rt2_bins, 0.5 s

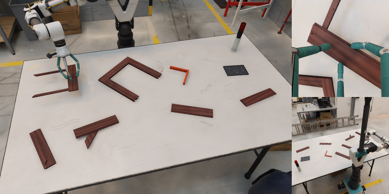R 476 -408 847, 29 6 -95, -96 -4 -29, 56, tips 0 -32 200, 31 18 200, -30 18 200. Base. Camera 1515 -193 1783, -64 15 -76, 22 97 1

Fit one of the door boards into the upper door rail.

0 118 164 126 116 140 188 196 128 128 128 128 127 129 128 128 128 128 128 128
